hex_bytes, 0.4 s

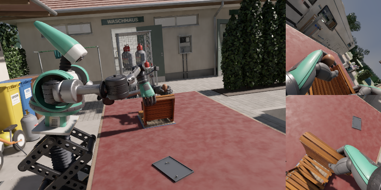R 28 318 1152, 9 88 47, 29 43 -86, 0, tips 18 39 124, 21 55 121, 5 49 126, -12 49 119, -28 60 108. L 122 275 1256, -7 -1 -100, -100 0 7, 17, tips 15 -31 125, 21 -63 126, 4 -62 125, -13 -63 121, -27 -65 109. Base. Camera 481, -2 22 97, 100 9 0

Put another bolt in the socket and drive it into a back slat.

800800800800800800FFF8008008008008008008008008007FF7EF80380080080080381C7CF7E98027FFD61800800800800800800800800800800800800800800800800800800
